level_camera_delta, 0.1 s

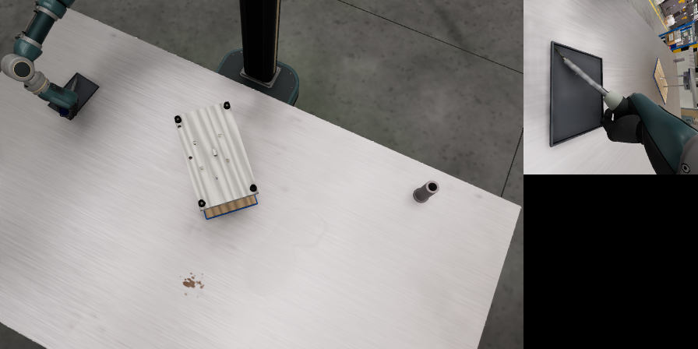R -614 1287 604, -17 88 -44, 96 26 15, 0, tips 35 65 102, 20 39 66, 5 37 66, -9 33 62, -22 33 58. Base. Camera 1310, 1 95 31, 100 -1 0

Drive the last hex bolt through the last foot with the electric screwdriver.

R498501502499501500500t500501499i500506491m499509495r499508494l501506491 B500500500
